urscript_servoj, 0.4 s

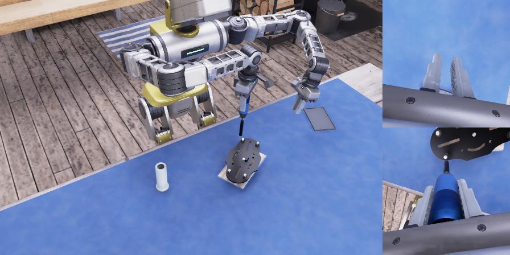R joints 106 1 -91 95 -75 87 60, 335 85 991, 1 1 -100, 57 -82 0, 34. L joints 73 83 -80 112 99 -81 -75, 352 343 880, -5 -24 -97, -98 22 0, 15. Torso joints 371. Base. Camera 1171 -601 1854, -65 36 -68, 48 88 0
servoj([1.8451, 0.0094, -1.5870, 1.6668, -1.3041, 1.5268, 1.0409]) # right
rq_move(176) # right
servoj([1.2729, 1.4501, -1.3978, 1.9595, 1.7336, -1.4065, -1.3169]) # left
rq_move(220) # left
set_torso([0.371])
set_base([0.000, 0.000, 0.0000])

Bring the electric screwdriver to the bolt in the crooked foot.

servoj([1.8450, 0.0067, -1.5862, 1.6583, -1.3031, 1.5296, 1.0347]) # right
rq_move(254) # right
set_base([0.000, 0.000, 0.0003])
